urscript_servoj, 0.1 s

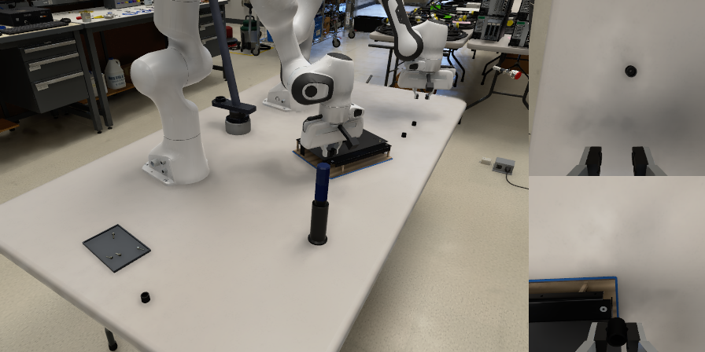R joints -3 14 29 146 -18 23 72, 453 -144 851, 0 -1 -100, -50 -86 1, 16. L joints -12 19 -1 132 1 29 -82, 572 483 862, 0 0 -100, -93 -37 0, 29. Camera 842 -1113 1375, -47 72 -51, 84 54 -1
servoj([-0.0501, 0.2420, 0.5016, 2.5548, -0.3148, 0.3968, 1.2556]) # right
rq_move(203) # right
servoj([-0.2166, 0.3300, -0.0147, 2.3079, 0.0175, 0.5048, -1.4352]) # left
rq_move(164) # left

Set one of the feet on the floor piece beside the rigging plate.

servoj([-0.0069, 0.2910, 0.4745, 2.5190, -0.3574, 0.3841, 1.3069]) # right
rq_move(222) # right
servoj([-0.2180, 0.3300, -0.0139, 2.3080, 0.0194, 0.5048, -1.4372]) # left
